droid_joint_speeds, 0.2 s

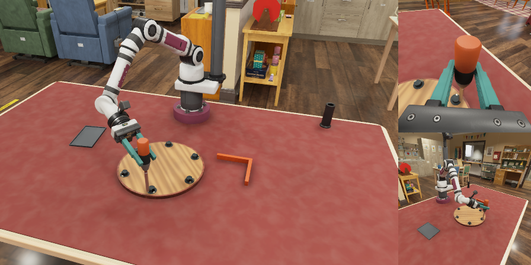R joints 21 53 88 64 76 22, 554 26 155, 51 77 -39, 83 -56 0, 34. Camera 1225 368 724, -81 -22 -54, -27 96 1

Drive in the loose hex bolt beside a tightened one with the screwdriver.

[0.00, 0.02, -0.01, 0.00, 0.00, -0.01, 0.69]
